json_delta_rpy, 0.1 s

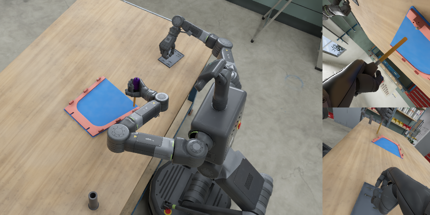R 463 -453 42, -20 9 -98, 31 95 2, 0, tips 17 36 106, 19 58 108, 6 44 75, -10 40 66, -21 39 60. L 520 8 198, 91 40 -10, -38 90 20, 0, tips 36 -62 103, 20 -35 71, 5 -34 71, -9 -29 68, -21 -28 66. Base. Camera -3 1028 1631, 17 -57 -80, -89 -44 12

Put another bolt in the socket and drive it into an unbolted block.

{"right": {"position": {"x": 0.4, "y": -1.6, "z": -1.4}, "rotation": {"roll": 0.6, "pitch": 0.2, "yaw": 1.7}}}
